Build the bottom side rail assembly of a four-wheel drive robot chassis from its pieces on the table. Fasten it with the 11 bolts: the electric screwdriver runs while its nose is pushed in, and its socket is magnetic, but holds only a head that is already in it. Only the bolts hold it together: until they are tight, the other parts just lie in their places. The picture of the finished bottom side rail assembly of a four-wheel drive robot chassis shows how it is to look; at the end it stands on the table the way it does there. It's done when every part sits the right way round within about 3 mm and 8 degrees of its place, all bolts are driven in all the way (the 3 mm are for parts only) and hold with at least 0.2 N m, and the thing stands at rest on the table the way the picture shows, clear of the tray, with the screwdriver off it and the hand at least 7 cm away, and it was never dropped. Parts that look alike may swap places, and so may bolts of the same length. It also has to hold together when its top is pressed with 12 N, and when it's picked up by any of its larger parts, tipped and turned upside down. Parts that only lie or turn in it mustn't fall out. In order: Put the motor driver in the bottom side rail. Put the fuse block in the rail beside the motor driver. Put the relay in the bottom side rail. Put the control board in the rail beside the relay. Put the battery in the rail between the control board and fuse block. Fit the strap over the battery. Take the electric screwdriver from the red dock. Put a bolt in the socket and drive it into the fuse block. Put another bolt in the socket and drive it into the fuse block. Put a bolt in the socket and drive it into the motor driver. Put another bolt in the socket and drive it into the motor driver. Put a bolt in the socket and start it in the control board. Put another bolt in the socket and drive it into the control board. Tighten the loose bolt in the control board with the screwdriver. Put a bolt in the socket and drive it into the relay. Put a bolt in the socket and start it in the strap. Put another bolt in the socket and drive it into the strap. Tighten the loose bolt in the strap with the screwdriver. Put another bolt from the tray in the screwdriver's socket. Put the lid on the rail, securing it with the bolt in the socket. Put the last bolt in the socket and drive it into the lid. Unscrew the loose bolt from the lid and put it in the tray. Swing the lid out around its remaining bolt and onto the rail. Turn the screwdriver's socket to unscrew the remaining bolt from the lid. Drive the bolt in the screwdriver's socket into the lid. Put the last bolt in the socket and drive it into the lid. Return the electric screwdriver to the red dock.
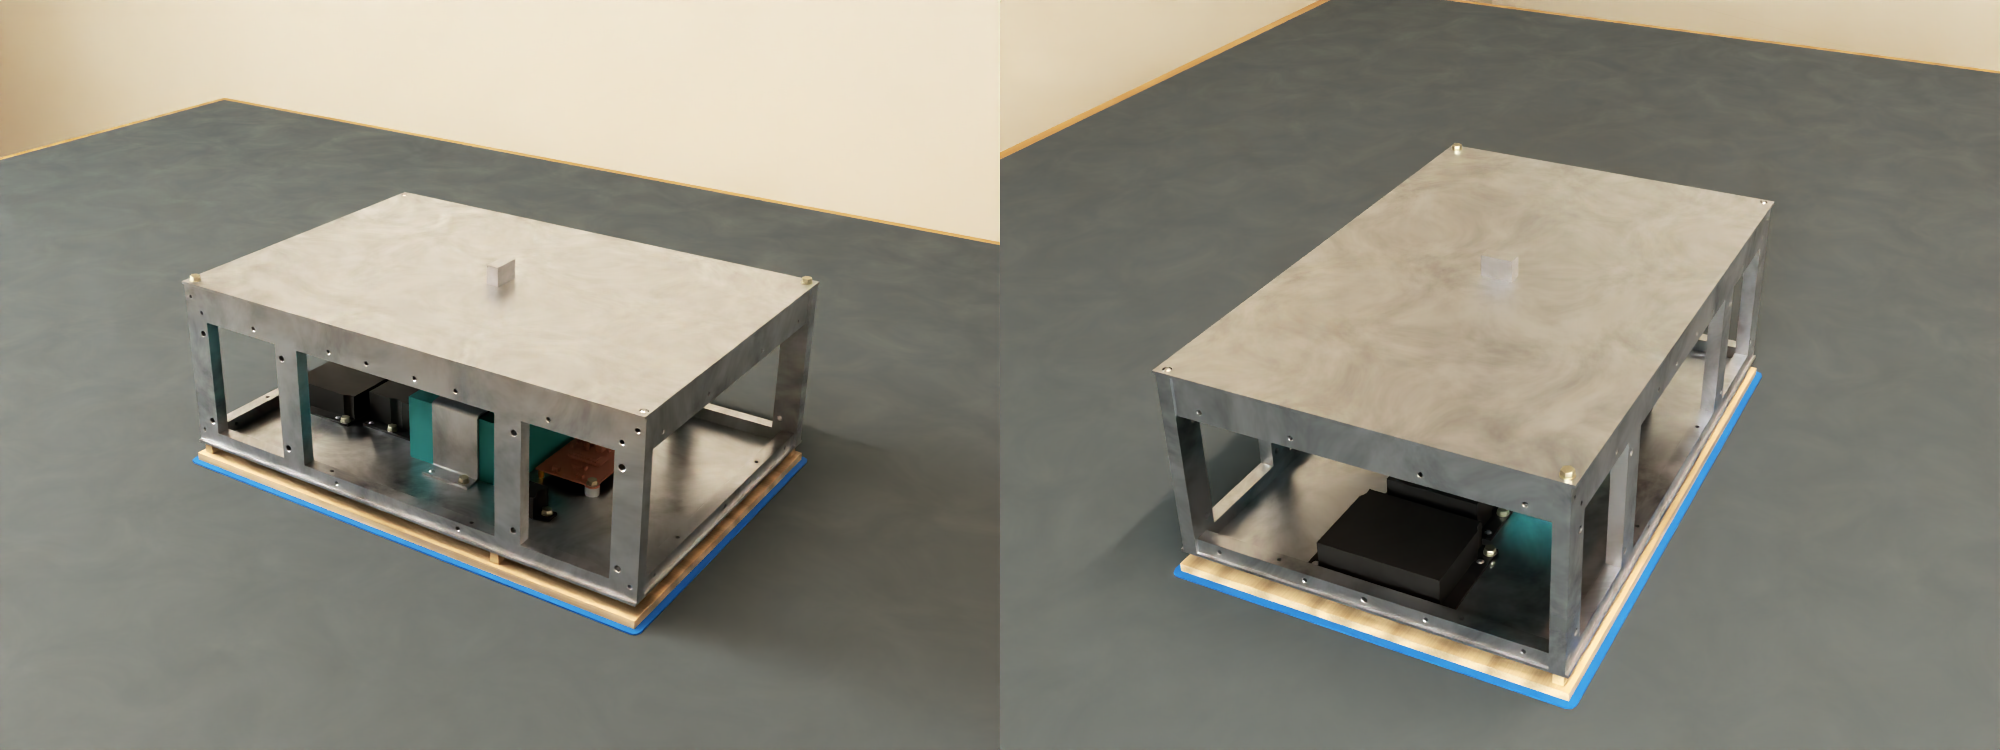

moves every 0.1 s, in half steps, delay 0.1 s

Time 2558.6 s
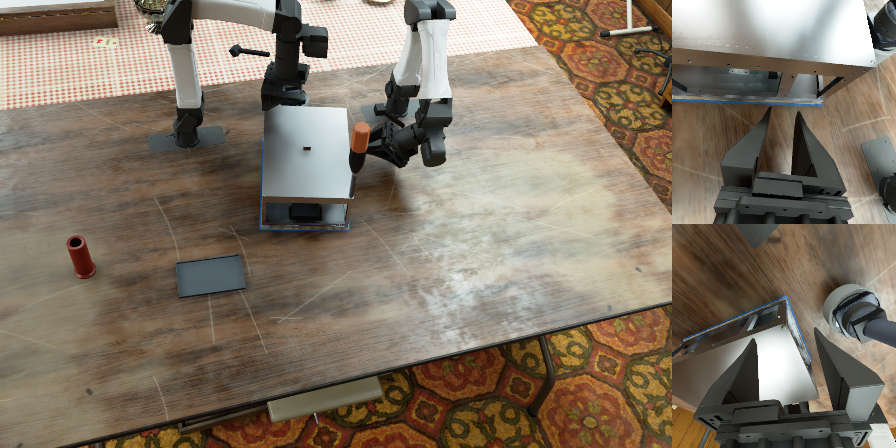C551 R482791581499600497520503598075 L543809567429570510511498599033

R498500499500566500500
R497500501498566499500
R497500501498566499500
R496500503500566500500
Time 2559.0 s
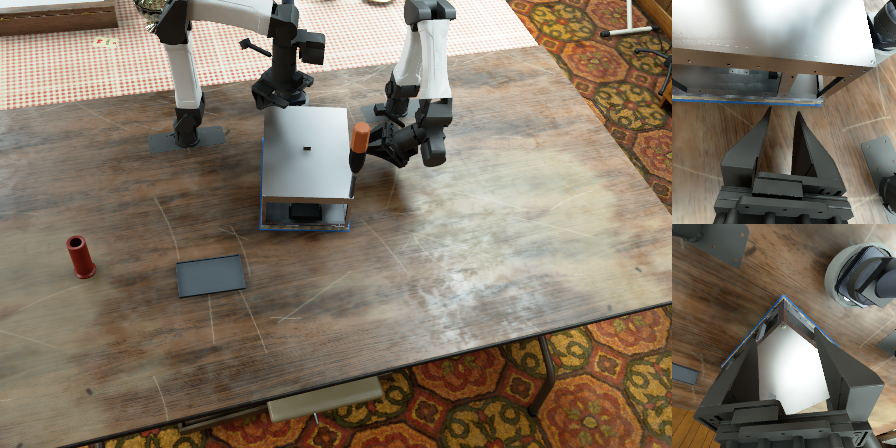C551 R482791581499600497560503580075 L543809567429570510511498599033

R496500503500566500500
R496500503500566500500
R499500502500568500500
R499500502500566500500
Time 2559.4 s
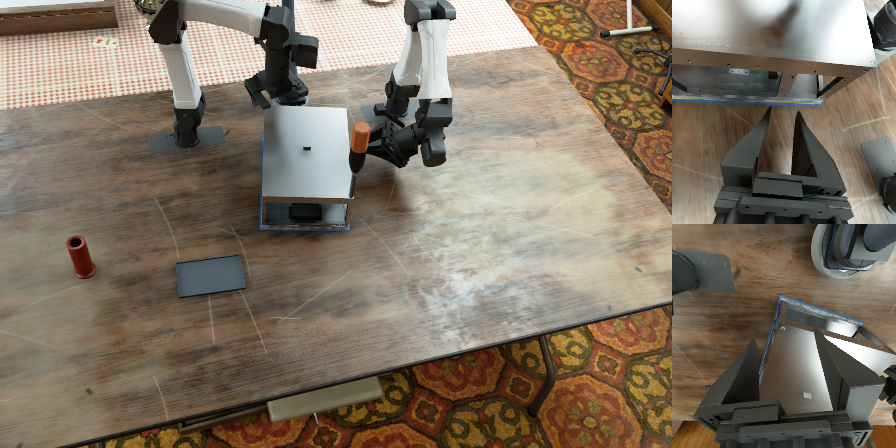C551 R481791581498600498588502547075 L543809567429570510511498599033

R497500501500552500500
R497498501500528500500
hold
R499500502
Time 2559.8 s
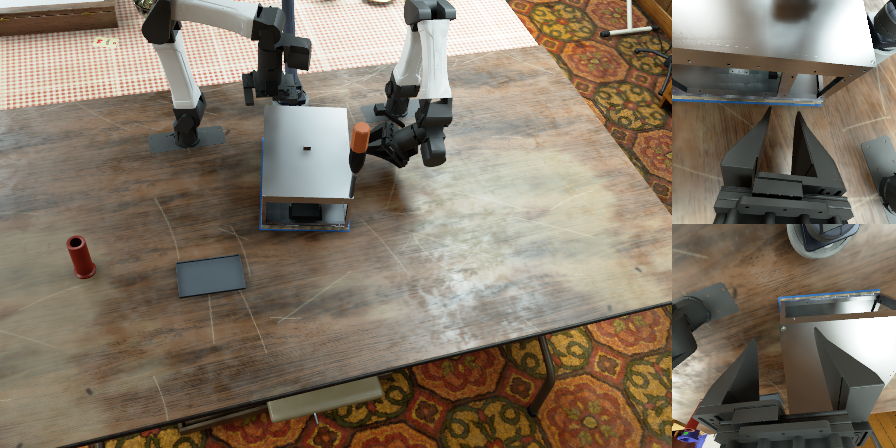C551 R481791581498600498599502515075 L543809567429570510511498599033

hold
R497500501
hold
R499500502
hold
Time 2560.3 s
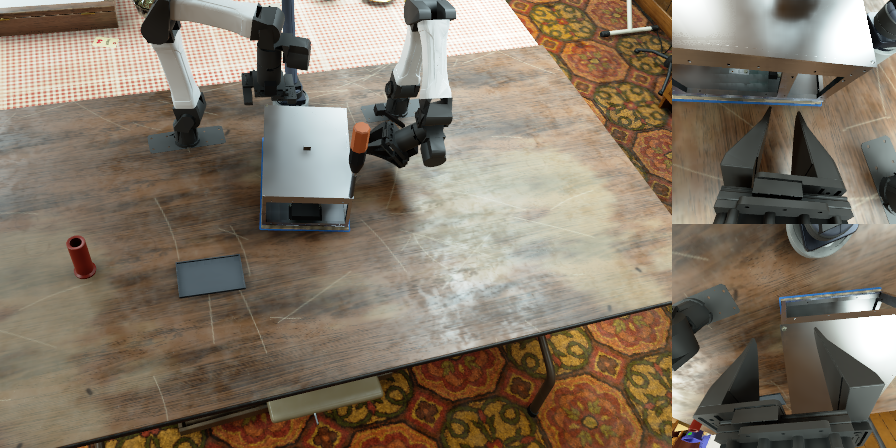C551 R481791581498600498599502514075 L543809567429570510511498599033

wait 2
R500502500
R500506500
R499510502
R500512500
R500512500
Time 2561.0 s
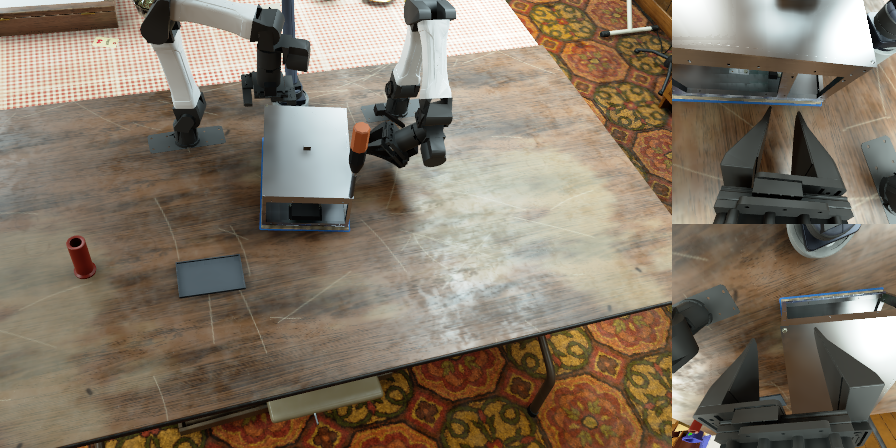C551 R481792581498600498599502514075 L543809567429570510511498599033

R502512501
R502510501
hold
hold
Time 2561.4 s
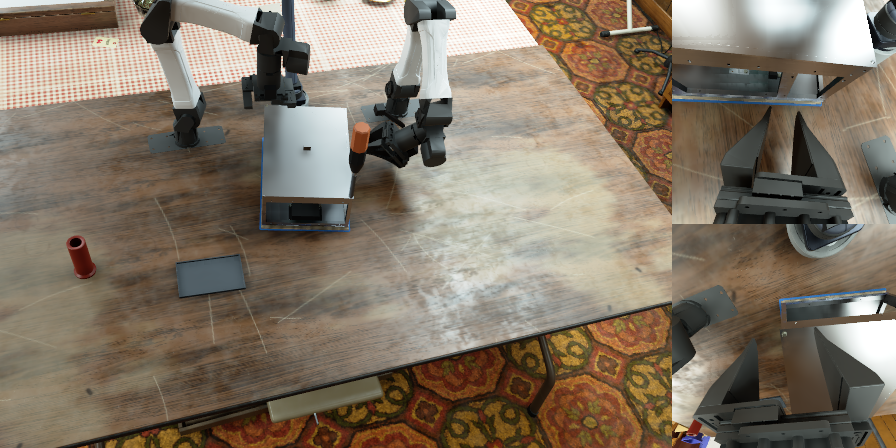C551 R481794581498600498599502514075 L543809567429570510511498599033

R500502500
hold
R500500500500500500497
hold
R502500501500500500497
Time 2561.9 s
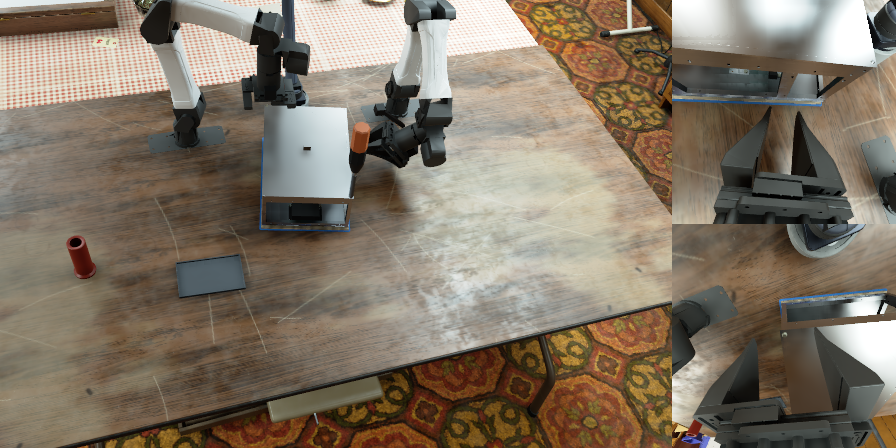C551 R481795581498600498599502514072 L543809567429570510511498599033

hold
R500500500500500500497
hold
R500500500500500500497
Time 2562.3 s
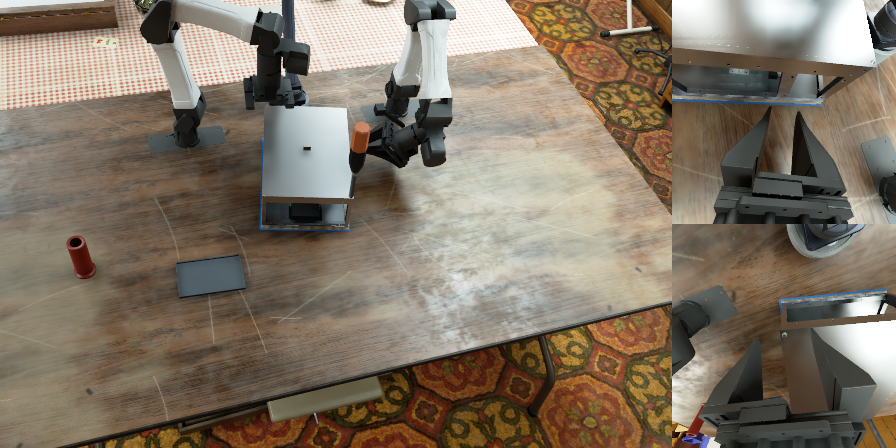C551 R481795581498600498599503514066 L543809567429570510511498599033

hold
R500500500500500500497
hold
R500500500500500500497
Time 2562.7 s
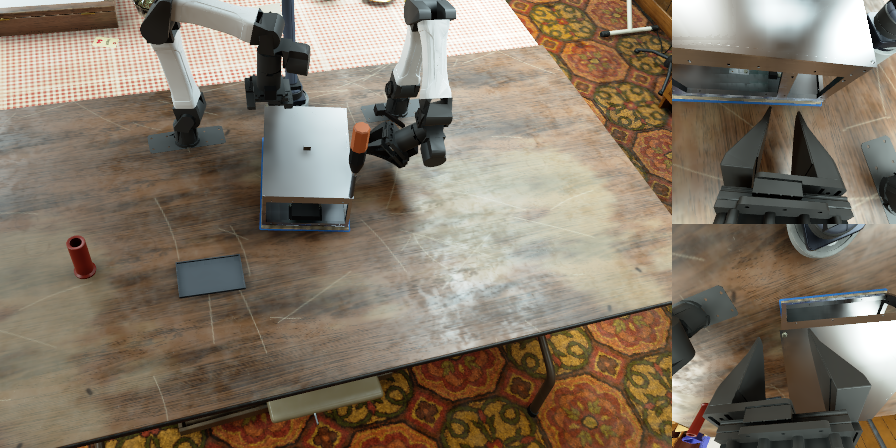C551 R481795581498600498599503514060 L543809567429570510511498599033

hold
R500500500500500500497
hold
R500500500500500500497
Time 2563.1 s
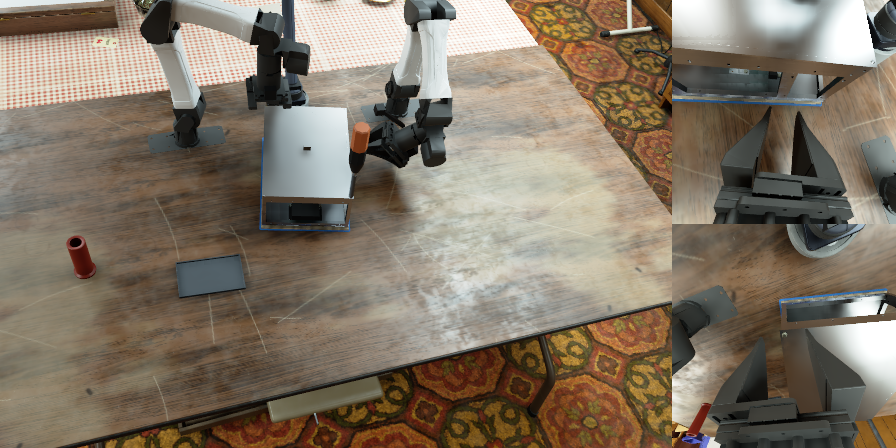C551 R481795581498600498599503514054 L543809567429570510511498599033

hold
R499500502500500500497
hold
R500500500500500500497
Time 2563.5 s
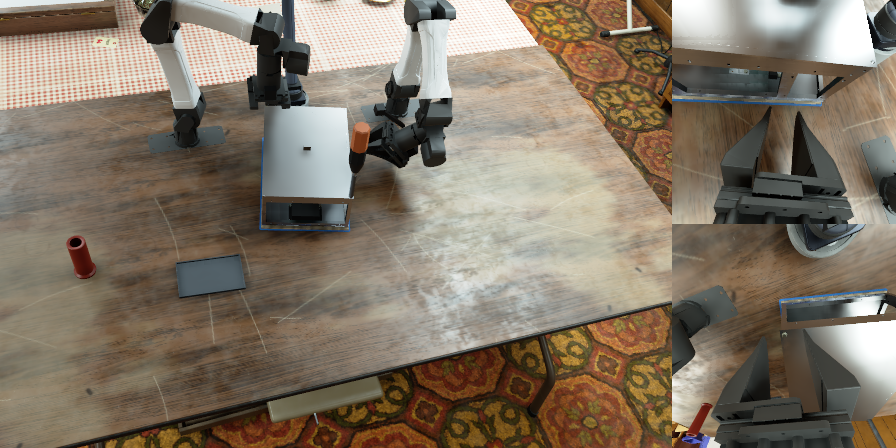C551 R481795581498600498599503514048 L543809567429570510511498599033

hold
R500500500500500500497
hold
R500500500500500500497
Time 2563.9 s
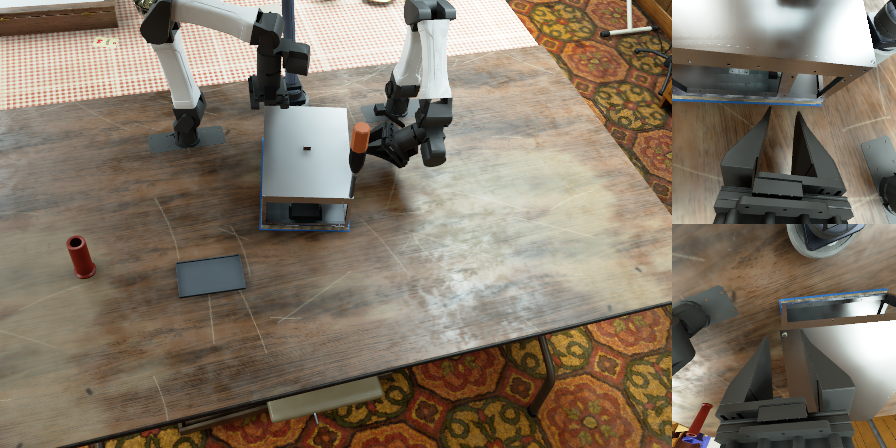C551 R481795581498600498599503514042 L543809567429570510511498599033

hold
R500500500500500500497
hold
R502500501500500500497
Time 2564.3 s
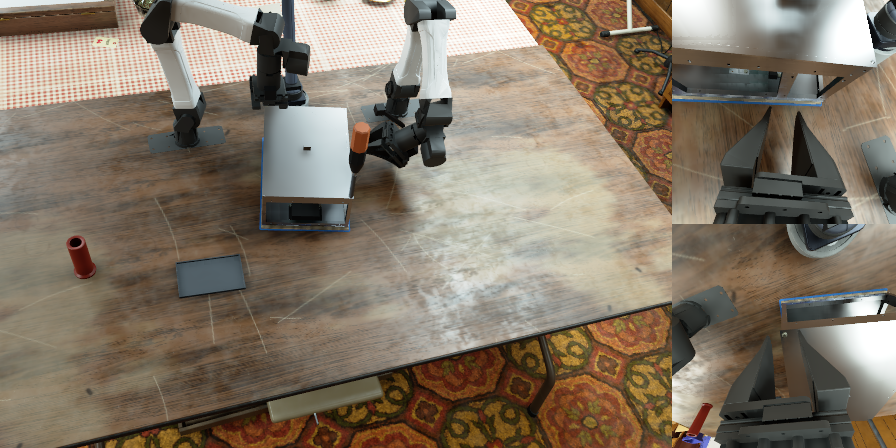C551 R481795581498600498599503514036 L543809567429570510511498599033

hold
R500500500500500500497
hold
R500500500500500500497
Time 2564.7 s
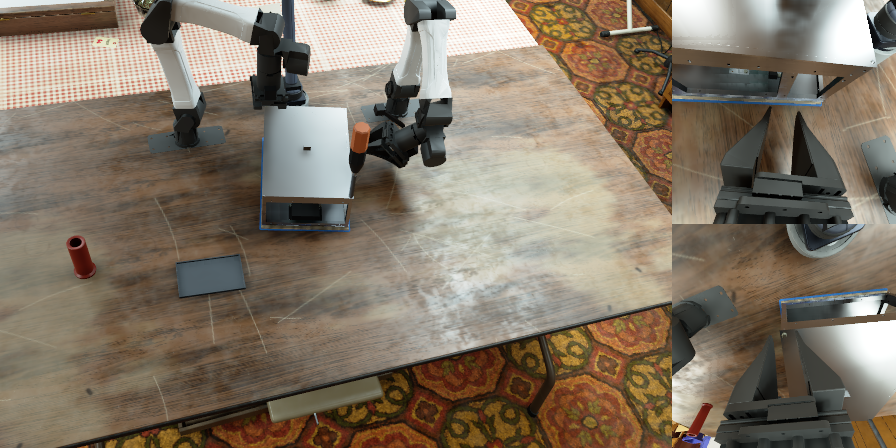C551 R481795581498600498599503514030 L543809567429570510511498599033

hold
R500498500501500498497
hold
R500500500500500500497
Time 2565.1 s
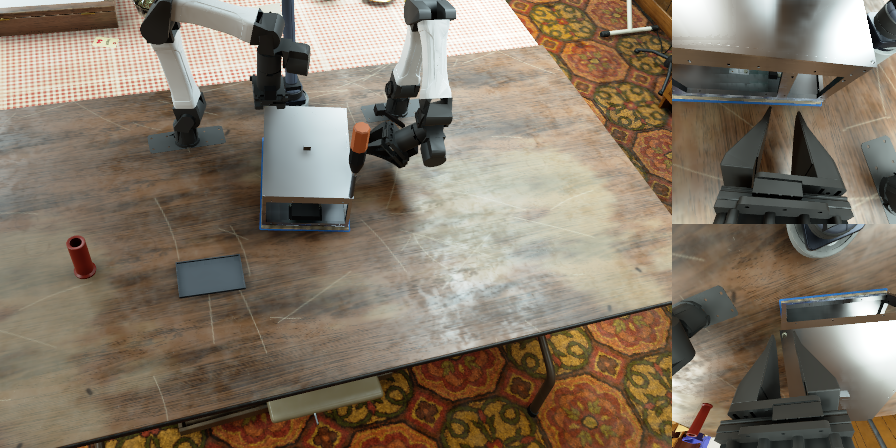C551 R481795581498600498599502514024 L543809567429570510511498599033

hold
R500500500500500500497
hold
R500500500500500500497
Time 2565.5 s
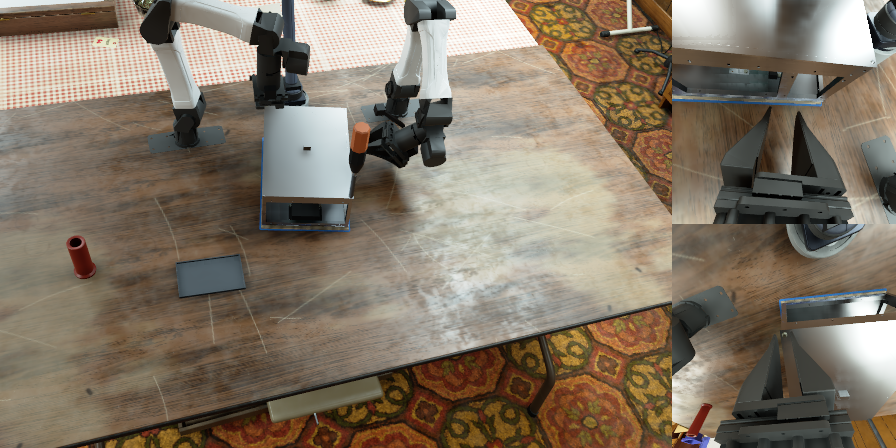C551 R481795581498600499599502514018 L543809567429570510511498599033

hold
R500500500500500500497
hold
R500500500500500500497
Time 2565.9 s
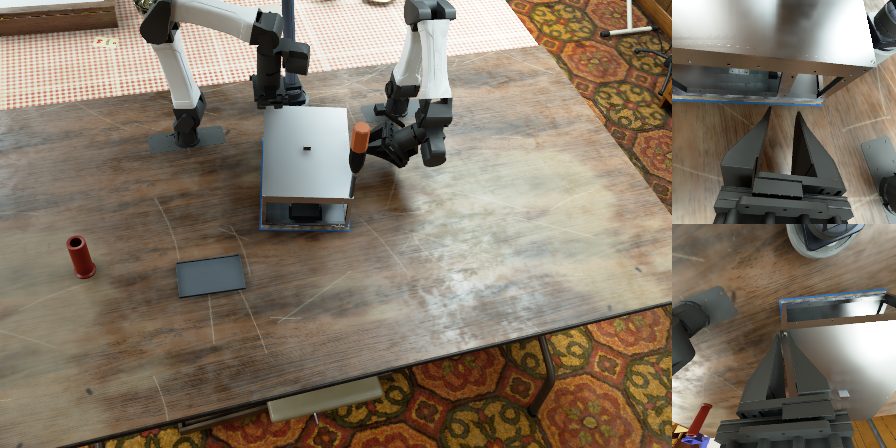C551 R481795581498600499599502514012 L543809567429570510511498599033

hold
R500500500500500500497
hold
hold
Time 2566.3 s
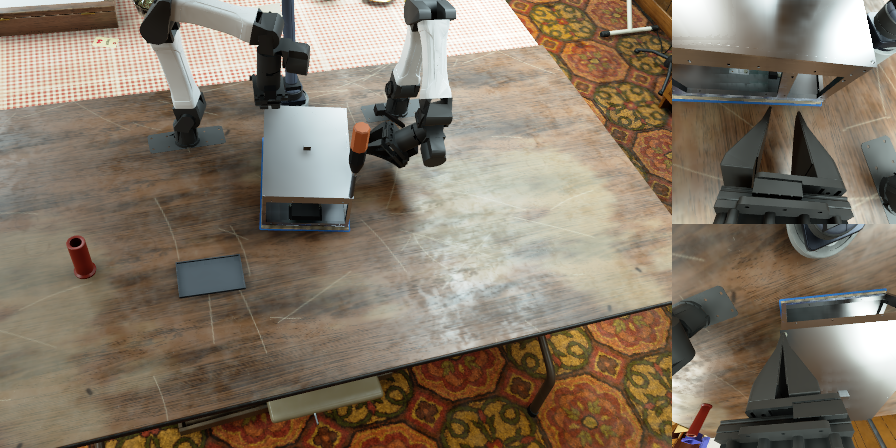C551 R481795581498600499599502514000 L543809567429570510511498599033

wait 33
R500500500500500500540
R500500500500500500540
R500500500500500500540
R500500500500500500540
R500500500500500500540
R500500500500500500540
R500500500500500500540
R500500500500500500539
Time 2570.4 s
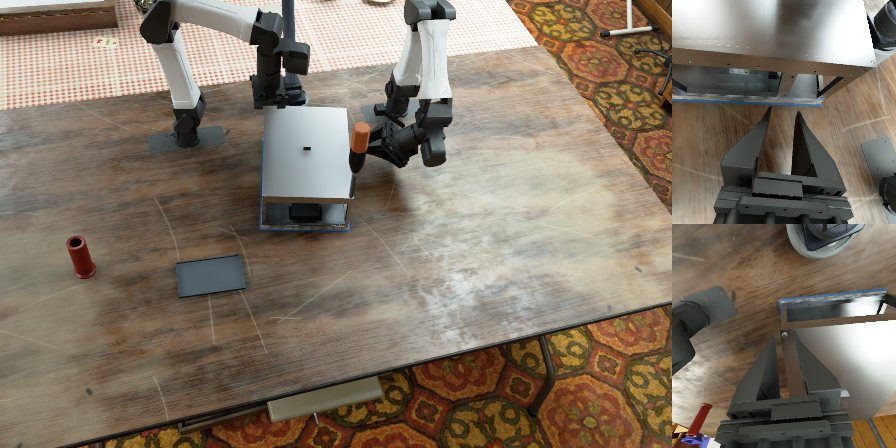C551 R481795581498600499599502514025 L543809567429570510511498599033

hold
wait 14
R500502500
hold
R500502500
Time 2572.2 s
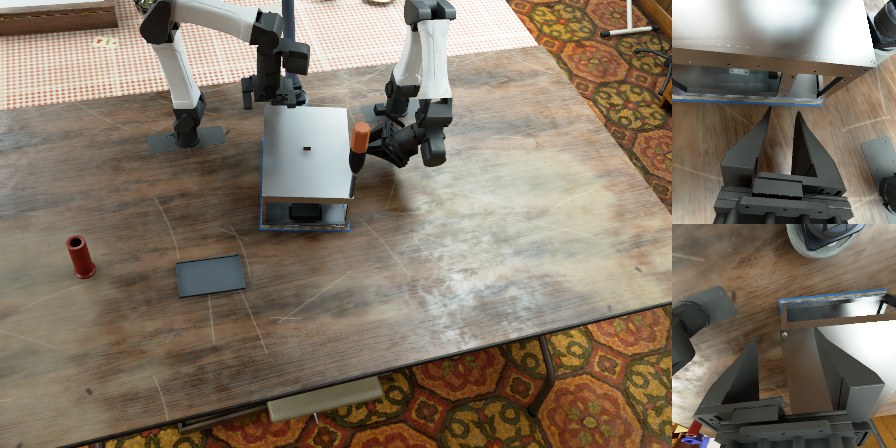C551 R481795581498600499599502514075 L543809567429570510511498599033

R500502500
hold
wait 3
R500500500500500500497
hold
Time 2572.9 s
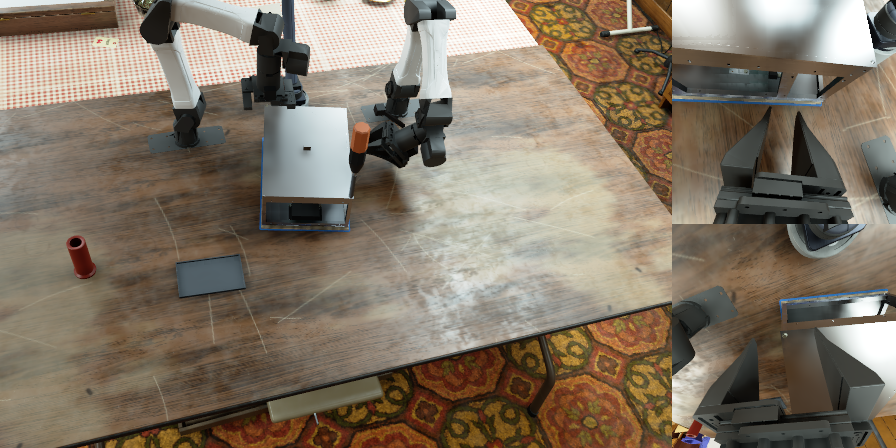C551 R480795581498600499599502514075 L543809567429570510511498599033

R500500500500500500497
hold
R500500500500500500497
hold
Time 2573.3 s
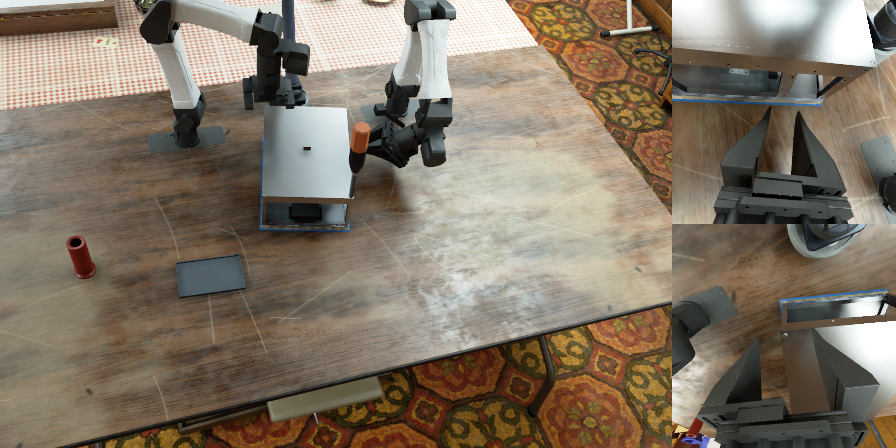C551 R480795581498600499599502514069 L543809567429570510511498599033

R500500500500500500497
hold
R500500500500500500497
hold
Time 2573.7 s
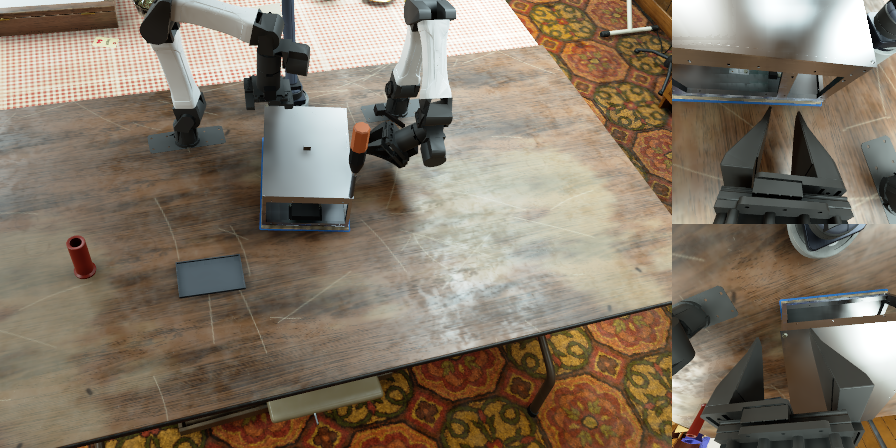C551 R480795581498600499599502514063 L543809567429570510511498599033

R500500500500500500497
hold
R500500500500500500497
hold
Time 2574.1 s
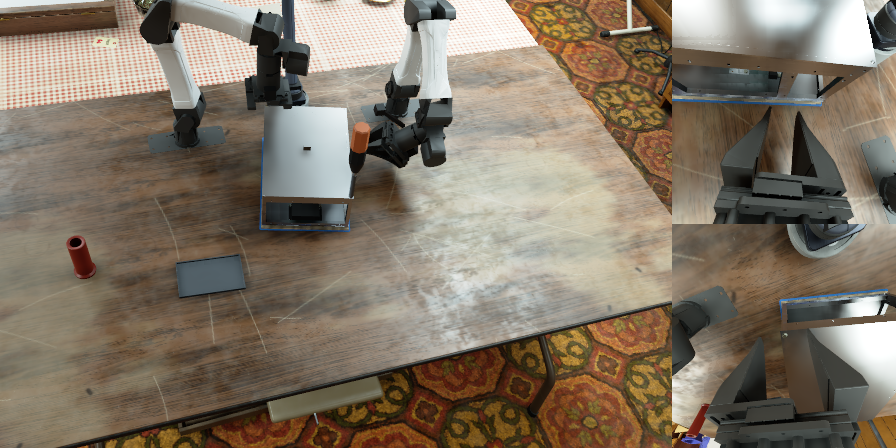C551 R480795581498600499599502514057 L543809567429570510511498599033

R500500500500500500497
hold
R500500500500500500497
hold
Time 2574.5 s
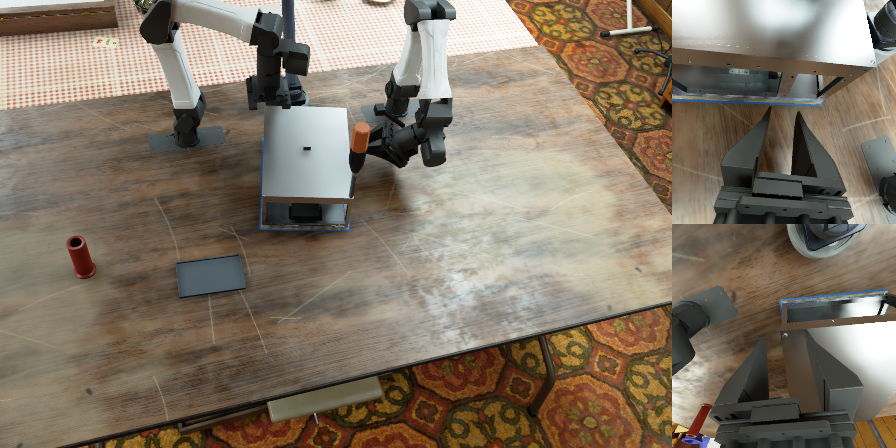C551 R480795581498600499599502514051 L543809567429570510511498599033

R500500500500500500497
hold
R500500500500500500497
hold
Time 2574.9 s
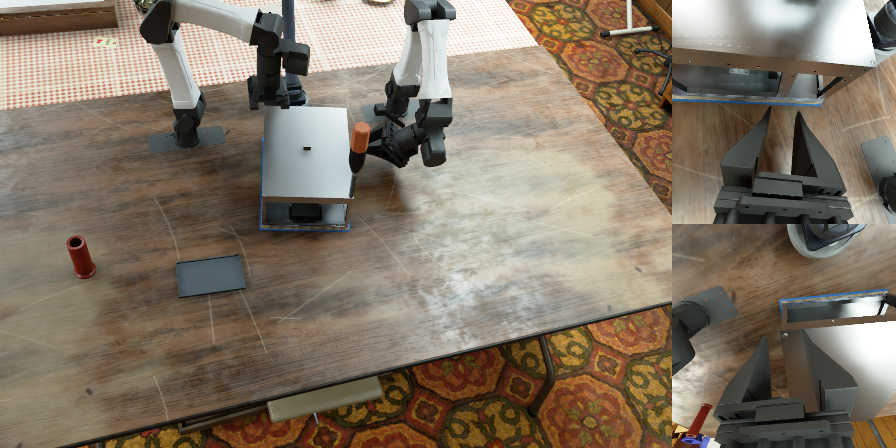C551 R480795581498600499599502514045 L543809567429570510511498599033

R500500500500500500497
hold
R500500500500500500497
hold
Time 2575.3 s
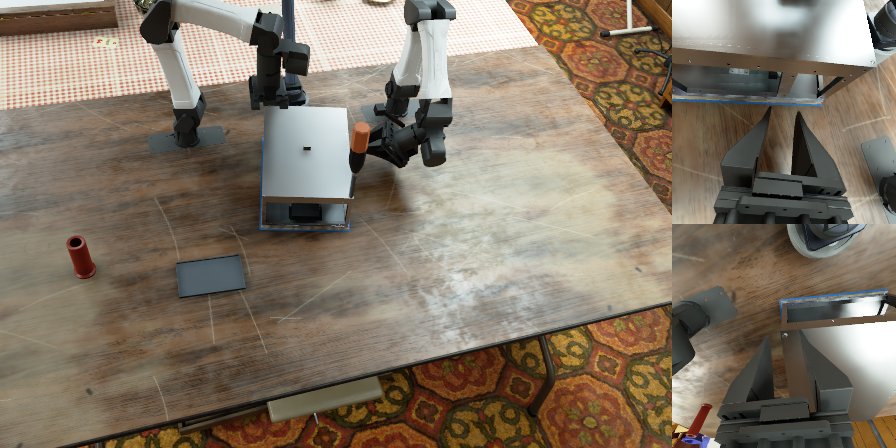C551 R480795581498600499599502514039 L543809567429570510511498599033

R500500500500500500497
hold
R500500500500500500497
hold
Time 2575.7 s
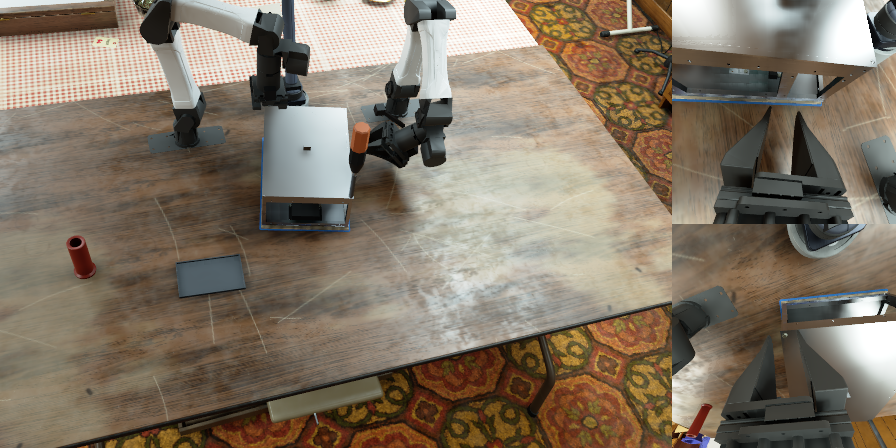C551 R480795581498600499599502514033 L543809567429570510511498599033

R500500500500500500497
hold
R500500500500500500497
hold
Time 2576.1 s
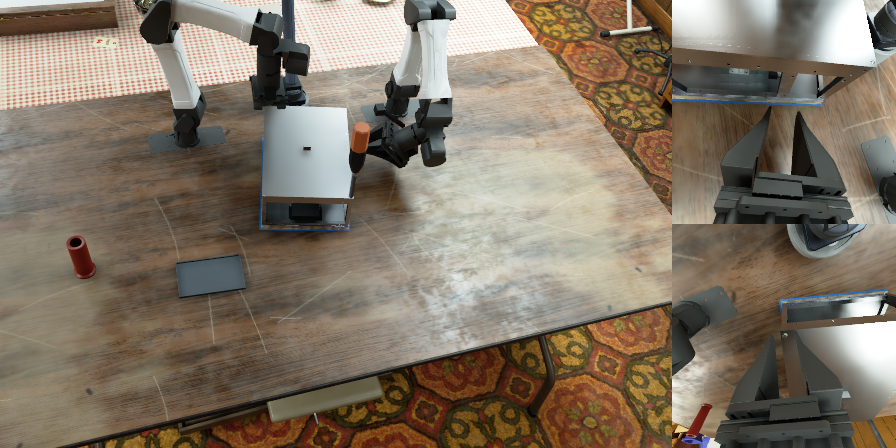C551 R480795581498600499599502514027 L543809567429570510511498599033

R500500500500500500497
hold
R500500500500500500497
hold
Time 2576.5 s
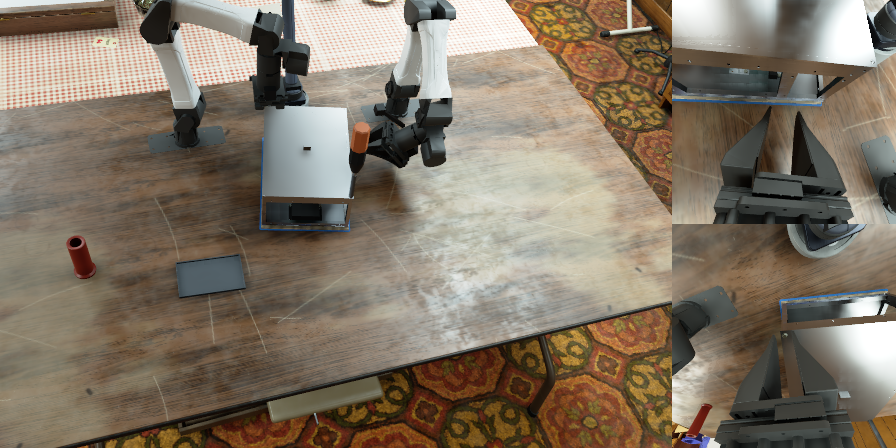C551 R480795581498600499599502514021 L543809567429570510511498599033

R500500500500500500497
hold
R500500500500500500497
hold
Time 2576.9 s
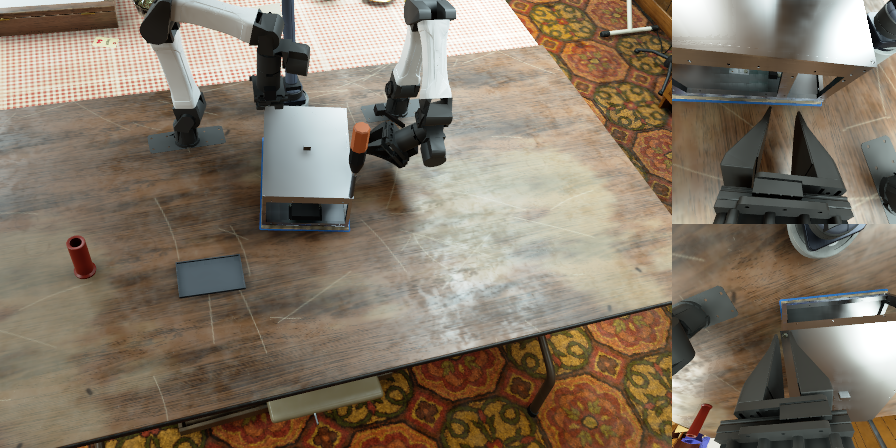C551 R480795581498600499599502514015 L543809567429570510511498599033

R500500500500500500497
hold
R500500500500500500497
hold
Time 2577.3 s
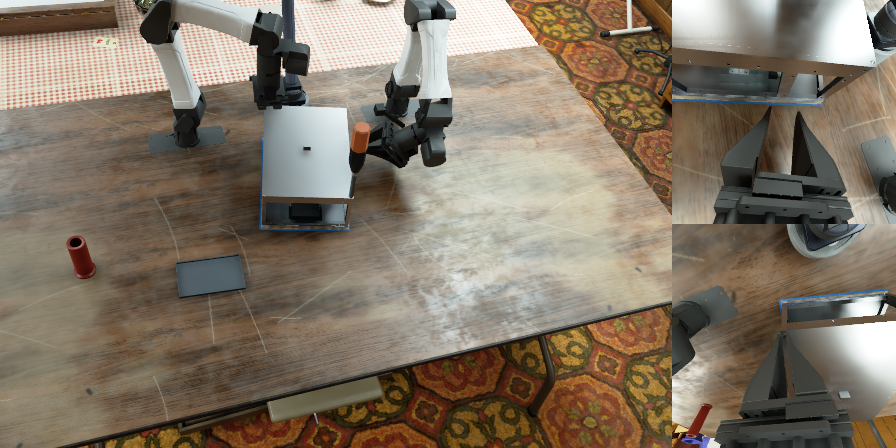C551 R480795581498600499599502514008 L543809567429570510511498599033

hold
hold
hold
R498500499500500500507
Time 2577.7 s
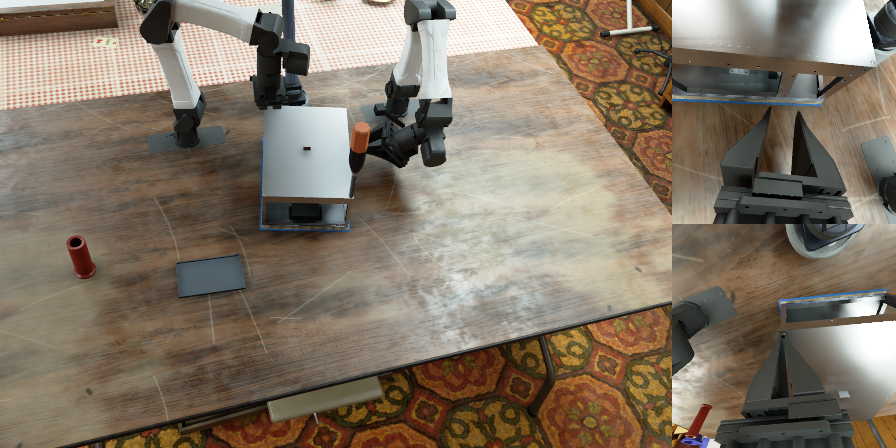C551 R481795581498600499599502514005 L543809567429570510511498599033

hold
hold
hold
hold
